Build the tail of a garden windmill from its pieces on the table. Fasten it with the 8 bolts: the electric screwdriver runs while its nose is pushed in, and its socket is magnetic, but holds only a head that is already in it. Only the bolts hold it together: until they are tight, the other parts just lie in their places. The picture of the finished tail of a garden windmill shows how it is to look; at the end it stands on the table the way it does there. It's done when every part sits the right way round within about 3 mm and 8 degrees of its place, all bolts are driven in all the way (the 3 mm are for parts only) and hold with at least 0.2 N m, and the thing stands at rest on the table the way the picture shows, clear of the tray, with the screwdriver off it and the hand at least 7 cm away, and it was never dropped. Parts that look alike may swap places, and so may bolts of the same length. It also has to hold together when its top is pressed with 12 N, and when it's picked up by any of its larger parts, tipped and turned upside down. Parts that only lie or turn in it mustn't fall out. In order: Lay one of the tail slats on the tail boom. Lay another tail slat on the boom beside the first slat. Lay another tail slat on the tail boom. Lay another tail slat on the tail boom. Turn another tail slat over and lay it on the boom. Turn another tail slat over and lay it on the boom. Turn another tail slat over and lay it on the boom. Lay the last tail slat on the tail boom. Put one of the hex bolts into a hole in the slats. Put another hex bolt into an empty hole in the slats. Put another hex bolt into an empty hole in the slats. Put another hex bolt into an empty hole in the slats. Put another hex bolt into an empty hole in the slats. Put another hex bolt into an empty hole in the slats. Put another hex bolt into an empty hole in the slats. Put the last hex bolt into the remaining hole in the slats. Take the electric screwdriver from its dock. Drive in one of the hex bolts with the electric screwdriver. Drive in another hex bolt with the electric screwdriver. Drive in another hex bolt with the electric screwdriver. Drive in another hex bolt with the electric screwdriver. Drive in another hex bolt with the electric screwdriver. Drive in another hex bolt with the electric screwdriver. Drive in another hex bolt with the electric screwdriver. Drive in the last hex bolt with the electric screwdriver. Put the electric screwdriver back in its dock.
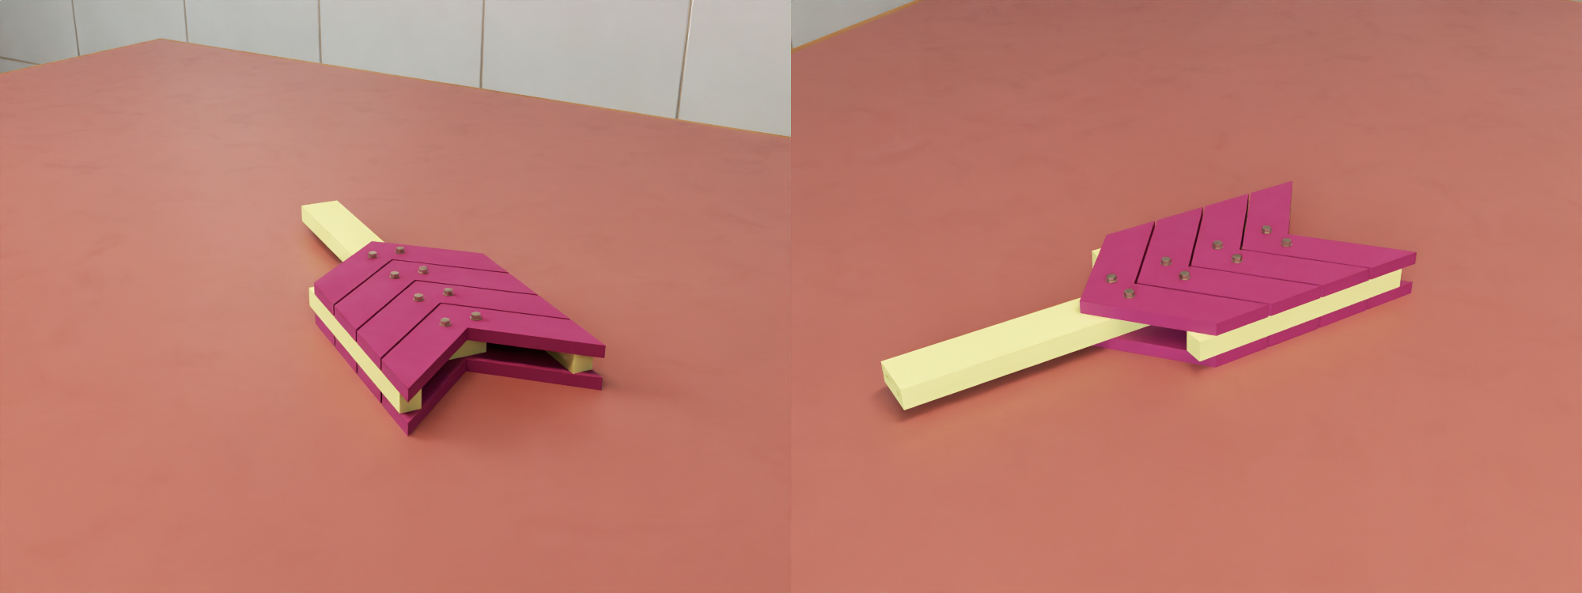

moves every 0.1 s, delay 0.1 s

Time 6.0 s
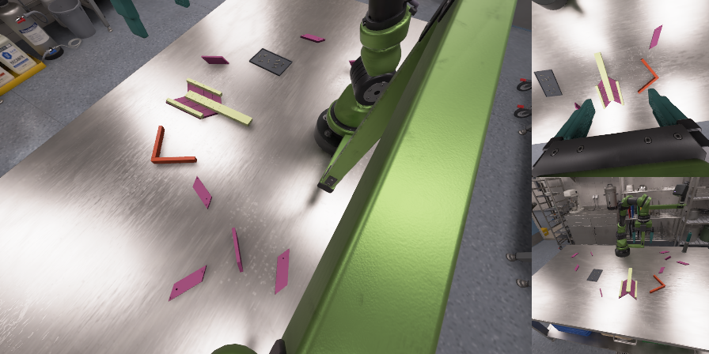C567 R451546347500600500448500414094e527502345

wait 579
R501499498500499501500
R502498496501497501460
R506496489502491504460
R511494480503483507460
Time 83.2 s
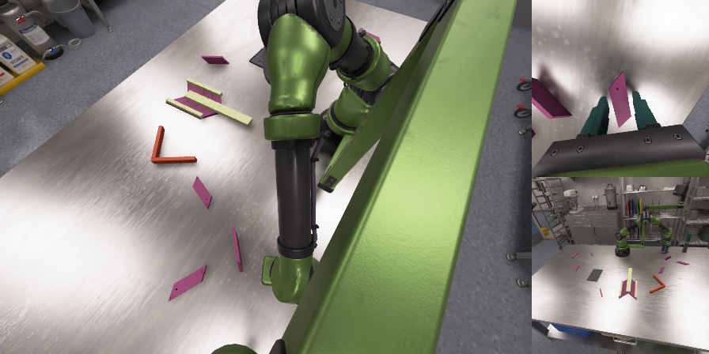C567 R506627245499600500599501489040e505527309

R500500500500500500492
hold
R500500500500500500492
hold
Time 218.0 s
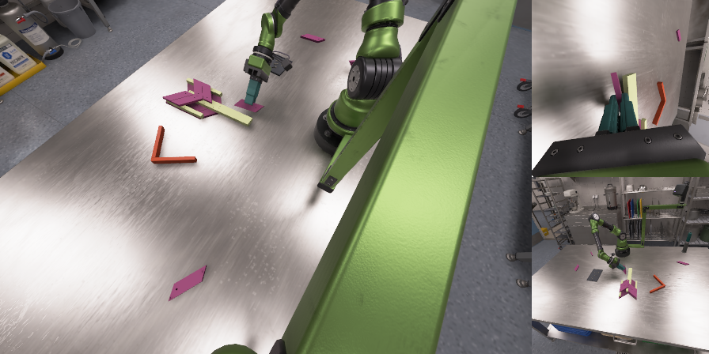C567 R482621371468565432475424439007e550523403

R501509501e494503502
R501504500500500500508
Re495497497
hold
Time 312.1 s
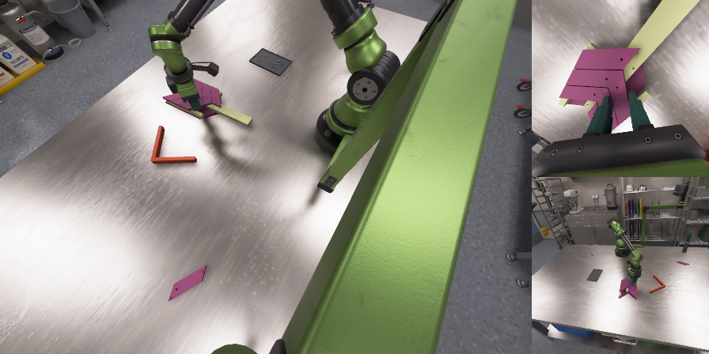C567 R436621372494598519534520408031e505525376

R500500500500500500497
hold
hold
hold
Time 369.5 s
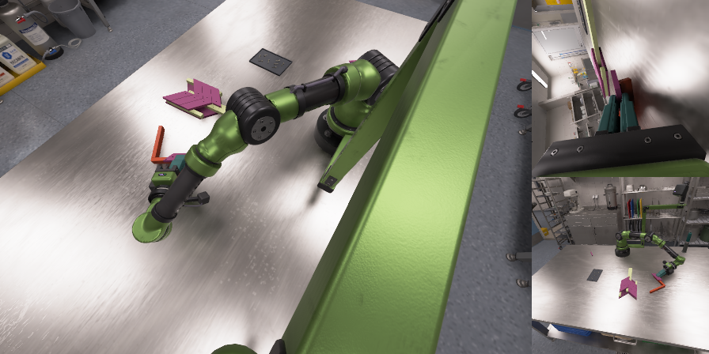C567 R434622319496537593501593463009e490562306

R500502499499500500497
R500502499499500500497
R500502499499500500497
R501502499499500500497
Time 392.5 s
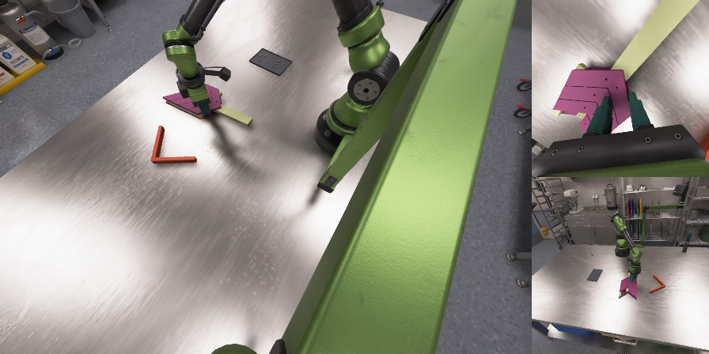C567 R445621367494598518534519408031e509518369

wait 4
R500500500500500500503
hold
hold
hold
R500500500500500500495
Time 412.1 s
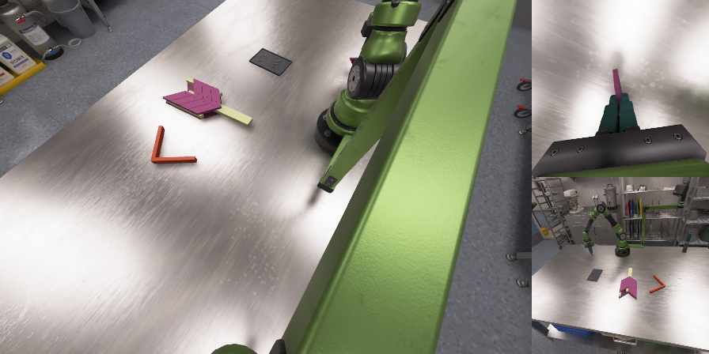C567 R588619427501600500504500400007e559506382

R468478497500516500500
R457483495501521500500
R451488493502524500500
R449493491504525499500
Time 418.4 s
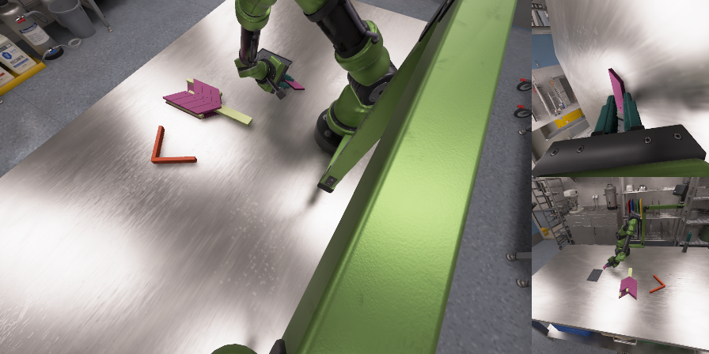C567 R517623401560564548450577460015e500521336

R502482502490500513500
R504481503484500521500
R505488504480500525500
R505499504479500526500
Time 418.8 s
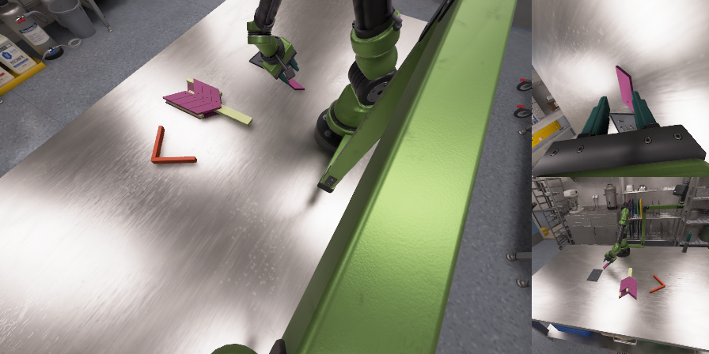C567 R518616402542584534434554447042e517507343

R504507504479500525500
R504512505482500523500
R504516505485500519500
R502514503490500513500
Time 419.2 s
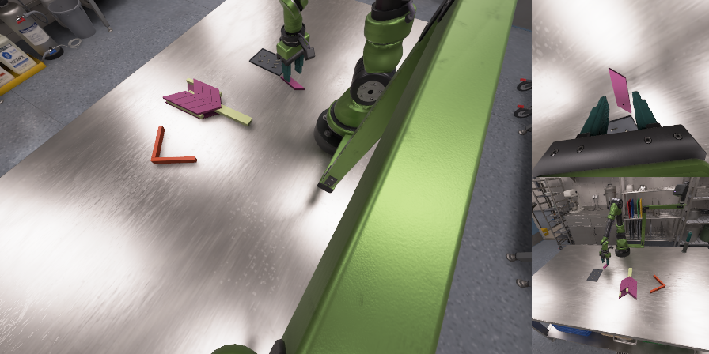C567 R520620403509599507423512438042e535500356

R500508502495499507500
hold
R500501500
hold
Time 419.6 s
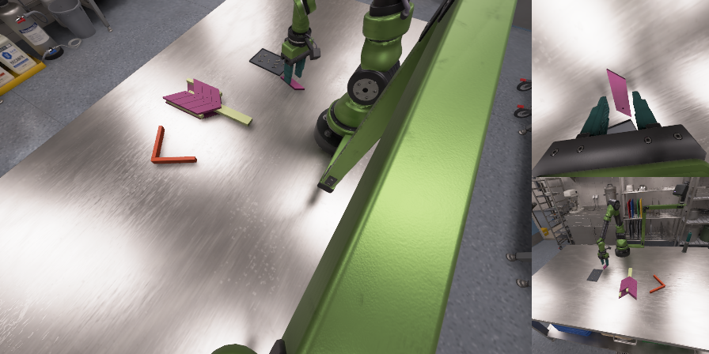C567 R520623404500600500423500437042e536501362

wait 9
R500501500
R500503500
R500506499
R501509499
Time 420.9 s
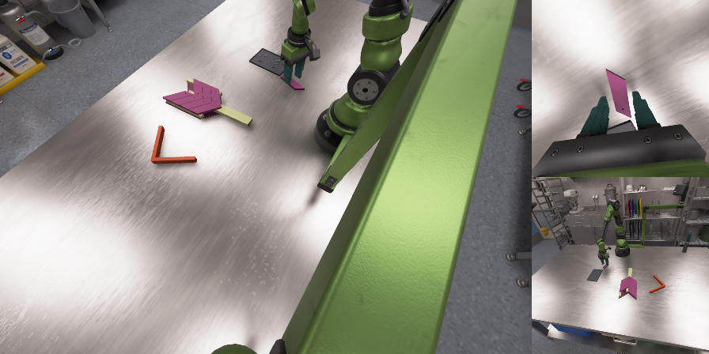C567 R520624404500600500423500437042e535501363

R501508500
R500506500500500500492
hold
R500501500
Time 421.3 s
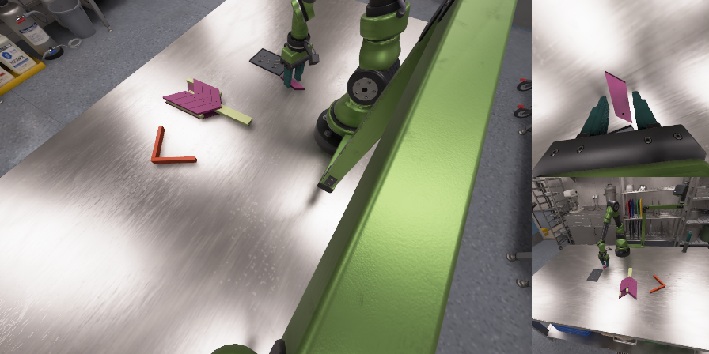C567 R520627404500600500423500437042e533503365

hold
R500500500500501500492
R500500500500500500492
R500500500500500500492
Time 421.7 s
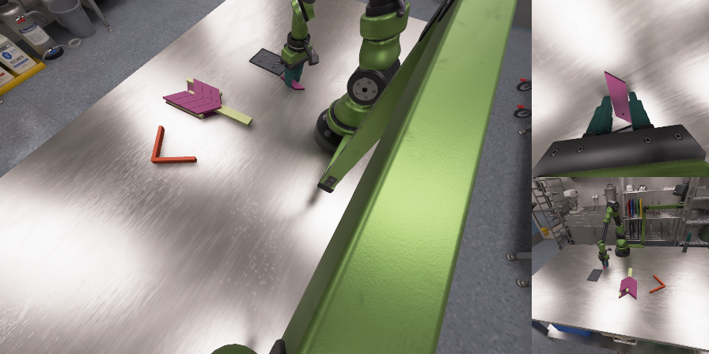C567 R520627404500600500422500437028e533503365

R500501500500500500492
hold
R500500500500500500492
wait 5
Re504500503
hold
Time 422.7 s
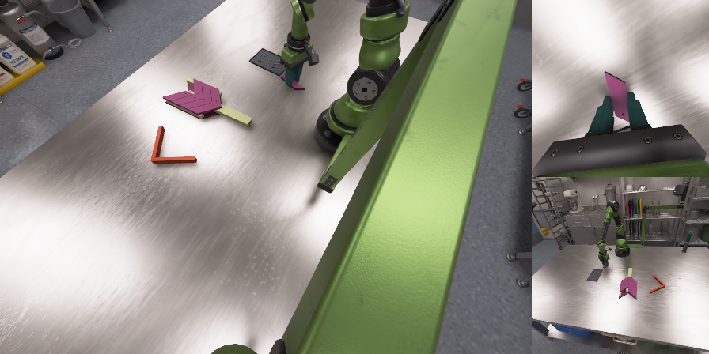C567 R520627404500600500422500437027e533503365

hold
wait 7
R500498500
R500495500
R497488500500497500500
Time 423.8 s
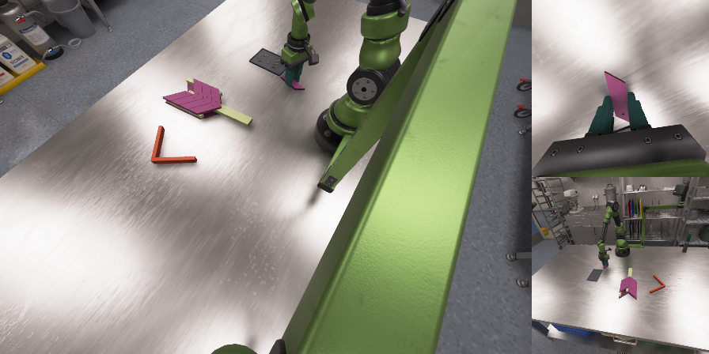C567 R520627404500600500422500437027e534502366

R492482501500493500500
R481478503499484501500
R469476505498474501500
R458478506498464501500
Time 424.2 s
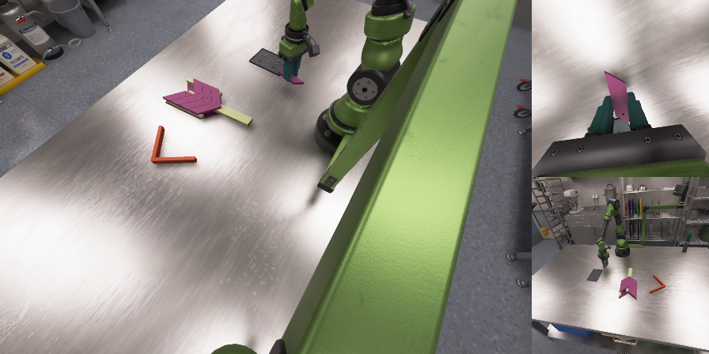C567 R516620404500600500430499428027e538500362

R450482505497457501500
R447486503497456501500
R448489501497457501500
R448492499497457501500
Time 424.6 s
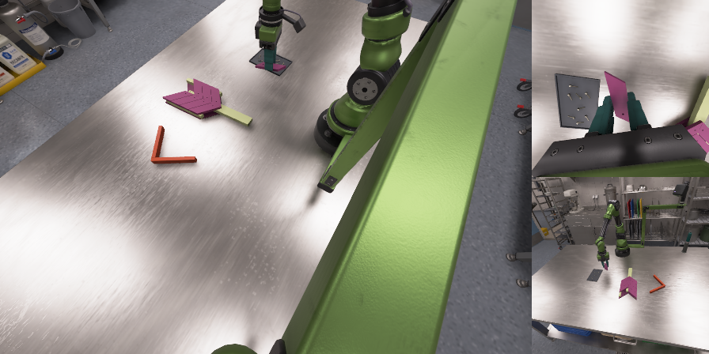C567 R496611406500600495482496402027e533502364

R447494498497457500500
R447496496497457500500
R447497494498458499500
R447498492498458499500
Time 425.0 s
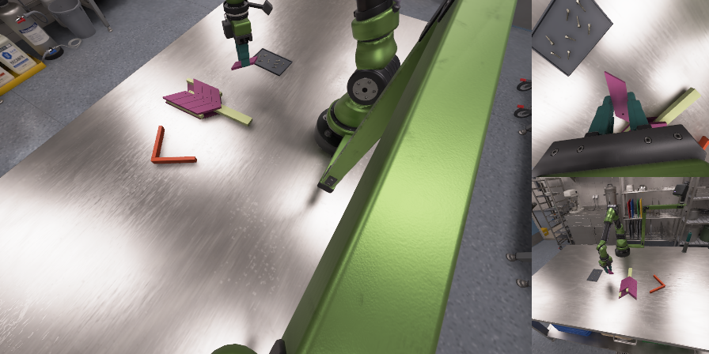C567 R474608405505600492544491411027e522509369

R446499490498457499500
R447501490498458499500
R447504488499458498500
R448507487500459498500
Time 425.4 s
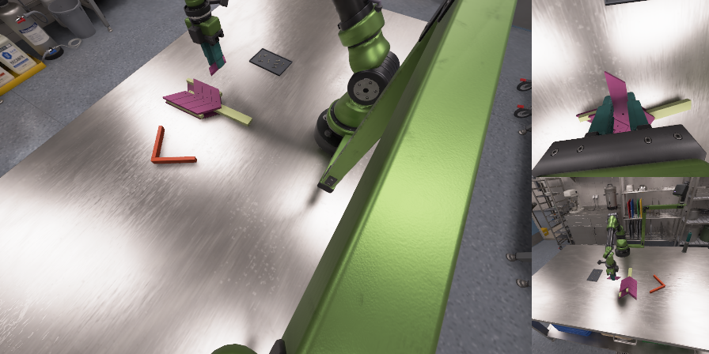C567 R451608401512599494587486453027e508520374

R449510485500461498500
R459513487500468499500
R471515490500476499500
R483515495500486500500
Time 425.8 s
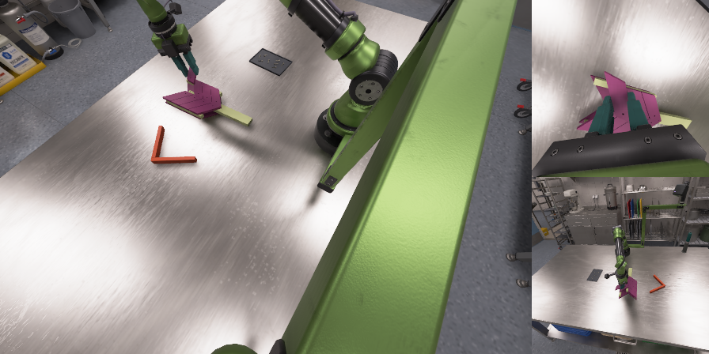C567 R431612395517598502598483506027e493538372

R492515498500494500500
R497510500
R500506500
hold
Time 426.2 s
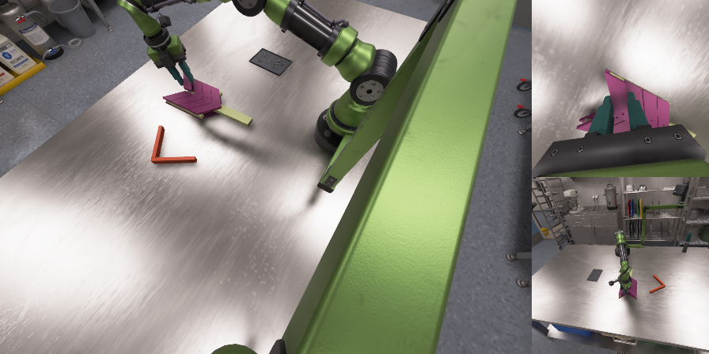C567 R426618394518598504596482519027e489545371

hold
hold
R500500500
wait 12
R500502500
R500505501
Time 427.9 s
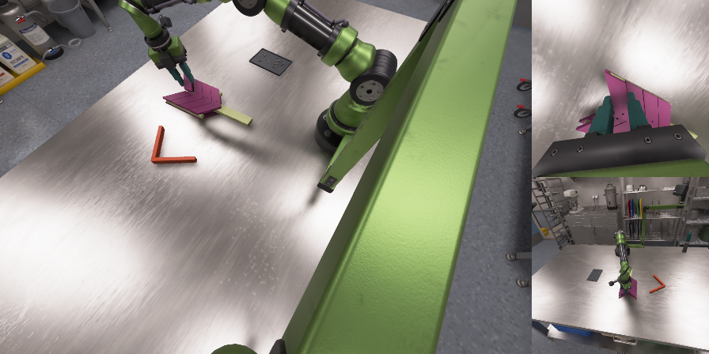C567 R426618394517598504597482519027e489545371

R500506500
R500505500
R500504499
R500502500500500499515
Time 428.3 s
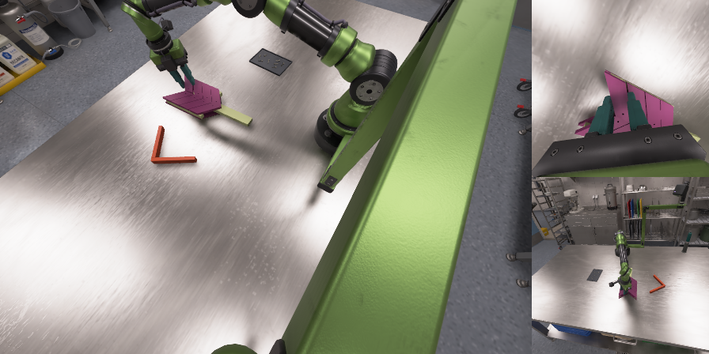C567 R426621394517598504597482519027e489546371

R500500500500500499504
R500500500500500500500
hold
hold
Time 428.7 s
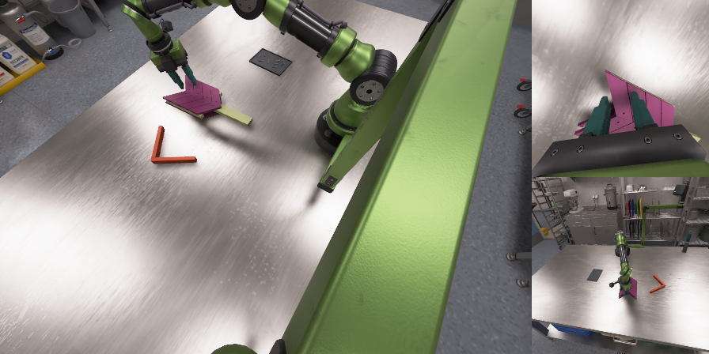C567 R426621394518598504596482519041e489546371

hold
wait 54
R500498500
R500495500
R501487501500502500500
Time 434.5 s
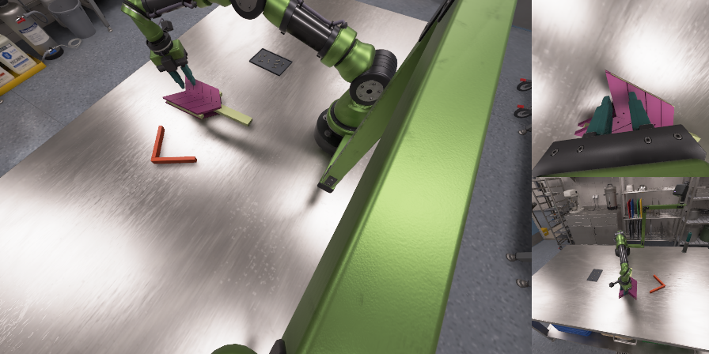C567 R426621394518598504596482519031e489546371

R504478503500504500492
R509470508500509501500
R514464513500515501500
R522461519500523502500
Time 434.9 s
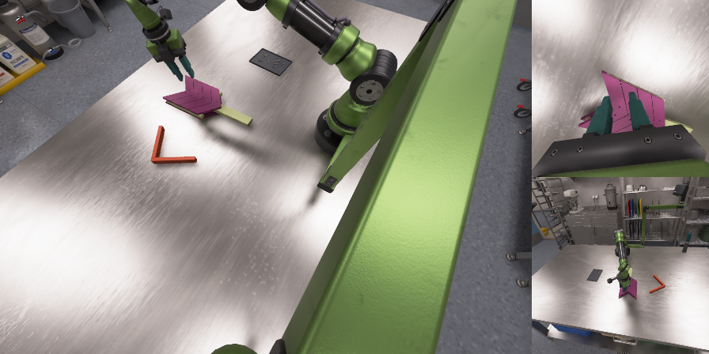C567 R428612396517598503598482513031e491541371

R528460523500529502500
R531462525500532502500
R532466526500533502500
R534470526501534502500
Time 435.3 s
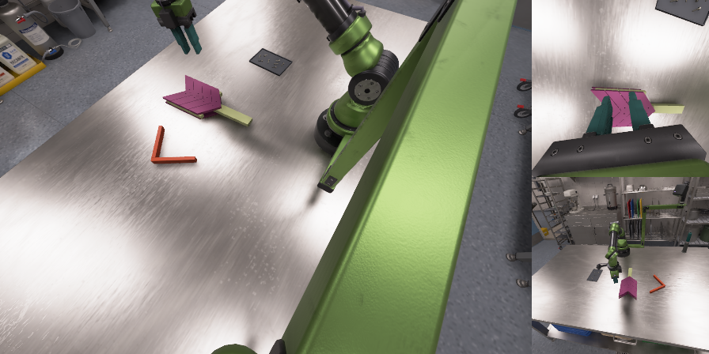C567 R439596405514599497595486474031e501528375

R537472525502536502492
R539474525502538502491e527475496
R540477526502539502500
R541480526502539501500
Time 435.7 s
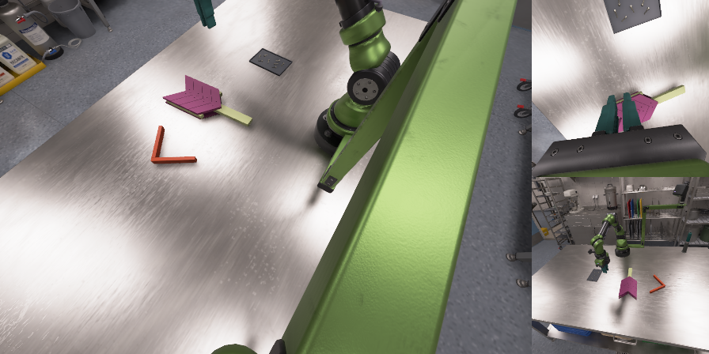C567 R454583416507600493569490428014e514517375

R542484526503540500500
R544489525503542500500
R546493525503543500500
R545501523503542500500
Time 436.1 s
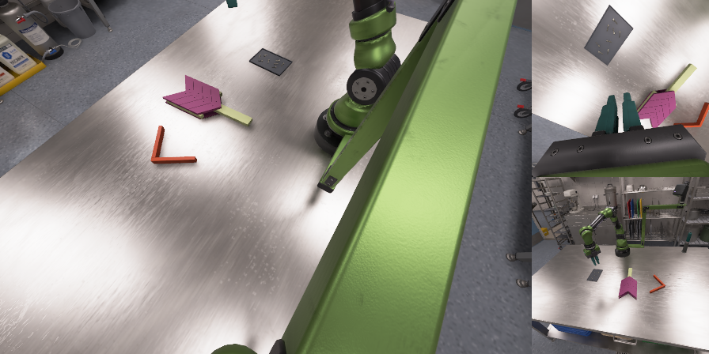C567 R473576427501600495516495401014e524509373

R542508519503539499500
R536512515503532499500
R528513511502525499500
R516510506501515499500
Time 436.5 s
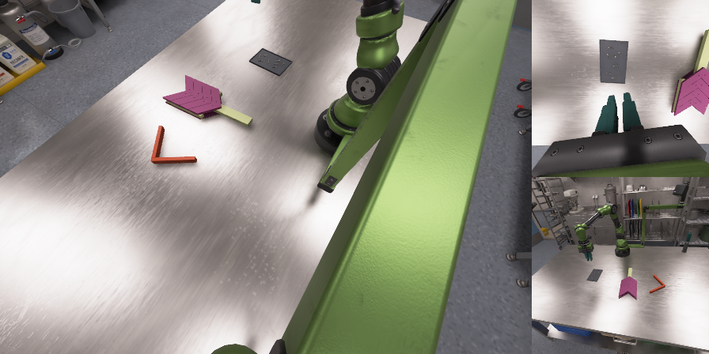C567 R490579435500600499461499408014e530505371

R507506503500507499500
R502503501500502500500
R501501500
hold
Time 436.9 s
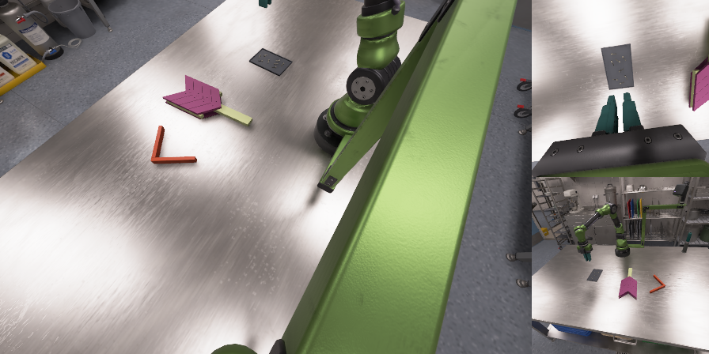C567 R495582437500600500448500415014e531505371

hold
hold
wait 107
R500502500
R499505500500498500500
